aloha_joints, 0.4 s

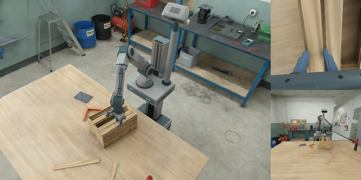R joints 2 36 29 97 -21 52 -134, 565 168 175, 0 0 -100, -18 -98 0, 32. Torso joints 506. Base. Camera 1187 840 1351, -56 -47 -68, -66 75 2
[0.039, 0.630, 0.503, 1.689, -0.371, 0.915, -2.344, 0.29, 0.506, 0.000, 0.000, 0.000]

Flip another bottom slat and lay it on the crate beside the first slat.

[0.037, 0.636, 0.500, 1.691, -0.375, 0.907, -2.341, 0.00, 0.506, 0.000, 0.000, 0.000]
